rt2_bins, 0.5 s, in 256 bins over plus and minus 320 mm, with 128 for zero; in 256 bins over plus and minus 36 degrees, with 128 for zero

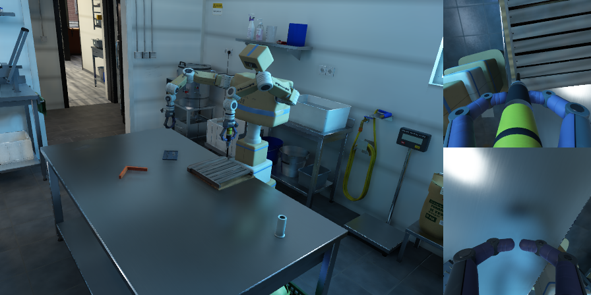R 398 -491 90, 0 1 -100, -99 -17 0, 6, tips 0 -12 130, 0 11 130. L 397 91 168, -1 4 -100, 98 -20 -2, 24, tips 0 22 130, 0 -19 130. Base. Camera 1903 1339 894, -70 -61 -37, -67 74 7

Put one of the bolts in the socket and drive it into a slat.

0 128 128 128 128 128 128 242 128 128 128 128 128 128 129 128 127 128 128 128 236 128 128 128 128 128 128 128 128 128
